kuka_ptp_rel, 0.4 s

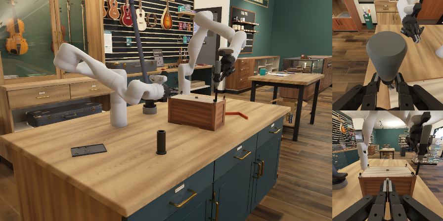R joints -69 74 -66 106 -17 64 117, 413 -253 240, -9 99 -11, 100 9 0, 2. L joints 26 34 17 84 -66 68 -74, 551 -51 301, 0 -77 -64, -100 0 0, 30. Camera 1226 -1304 464, -62 75 -24, 77 64 1

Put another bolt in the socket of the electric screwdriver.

R: GRIP(0.0)
L: PTP_REL {A1 0.10, A2 -0.92, A3 -0.02, A4 1.06, A5 0.18, A6 -0.15, A7 0.12}
L: GRIP(0.0)
